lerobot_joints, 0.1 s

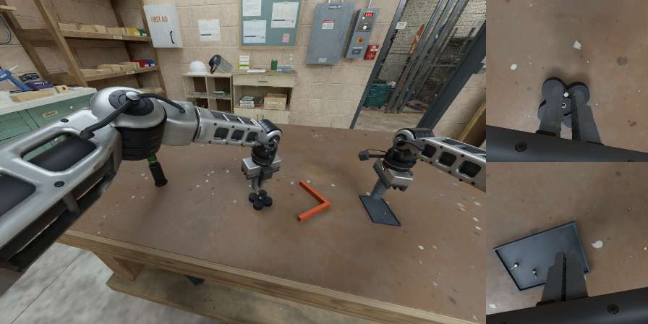R joints 79 47 -82 53 -96 86 -72, 552 -418 37, 0 0 -100, 98 -20 0, 2. L joints 101 -3 -120 59 -73 69 -94, 543 -12 58, 13 7 -99, 46 -89 0, 12. Torso joints 314. Base. Camera 128 7 445, 82 6 -57, 8 -100 0
{"right_j1.pos": 79.1, "right_j2.pos": 47.0, "right_j3.pos": -81.9, "right_j4.pos": 53.2, "right_j5.pos": -96.1, "right_j6.pos": 85.6, "right_j7.pos": -72.4, "right_grip.pos": 1, "left_j1.pos": 100.7, "left_j2.pos": -3.3, "left_j3.pos": -120.0, "left_j4.pos": 59.1, "left_j5.pos": -72.8, "left_j6.pos": 69.3, "left_j7.pos": -94.3, "left_grip.pos": 11, "t1.pos": 314.4, "forward.pos": 0.0, "left.pos": 0.0, "turn_left.pos": 0.0}

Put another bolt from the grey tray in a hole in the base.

{"right_j1.pos": 79.8, "right_j2.pos": 47.2, "right_j3.pos": -81.8, "right_j4.pos": 53.6, "right_j5.pos": -96.1, "right_j6.pos": 86.4, "right_j7.pos": -72.1, "right_grip.pos": 0, "left_j1.pos": 101.1, "left_j2.pos": -3.3, "left_j3.pos": -119.7, "left_j4.pos": 58.8, "left_j5.pos": -72.5, "left_j6.pos": 69.8, "left_j7.pos": -94.7, "left_grip.pos": 11, "t1.pos": 314.3, "forward.pos": 0.0, "left.pos": 0.0, "turn_left.pos": 0.0}
